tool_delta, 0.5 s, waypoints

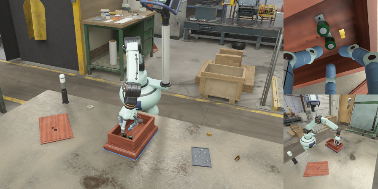R -78 803 1164, -17 98 7, -96 -15 -24, 31, tips 0 -24 147, 21 12 147, -20 11 147. Base. Camera 907, 1 45 89, 100 -2 0

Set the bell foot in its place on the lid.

R497504477t500500500i500500500m500500500
